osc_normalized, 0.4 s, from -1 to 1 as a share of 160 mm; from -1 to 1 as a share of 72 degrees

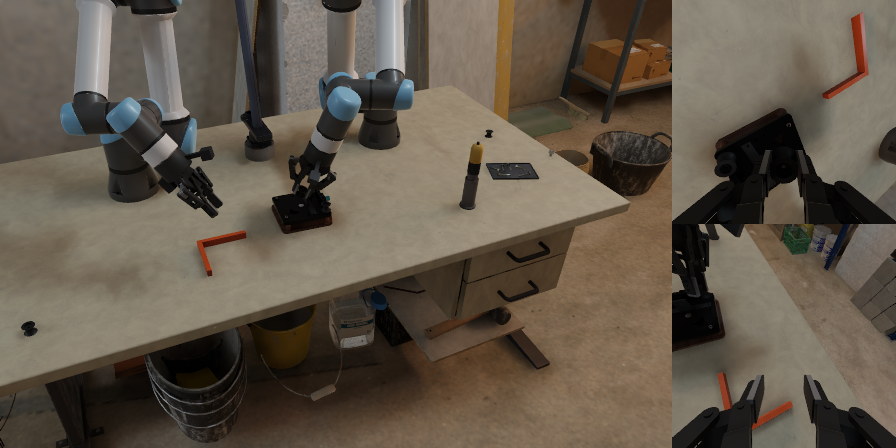R 519 -273 952, 37 52 -77, 89 -44 13, 43. L 456 -17 898, -24 -31 -92, -41 -83 38, 26. Camera 1672 -469 1715, -74 33 -59, 40 91 1

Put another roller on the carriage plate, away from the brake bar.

[0.080, -0.528, -0.131, -0.032, 0.144, -0.136, -0.01, -0.094, -0.234, -0.232, 0.170, -0.197, -0.324, 0.99]
